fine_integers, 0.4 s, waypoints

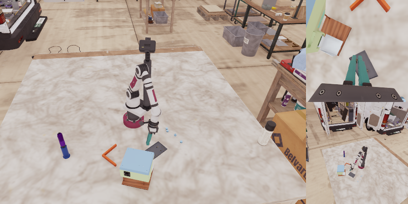R 202 287 117, 31 -4 -95, -69 -69 -19, 6. Camera 1042 869 1292, -65 -43 -63, -57 82 3
20205,28690,11680,-27770,11908,-4587,620

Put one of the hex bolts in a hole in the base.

26125,23718,20034,-27575,6639,-10175,42
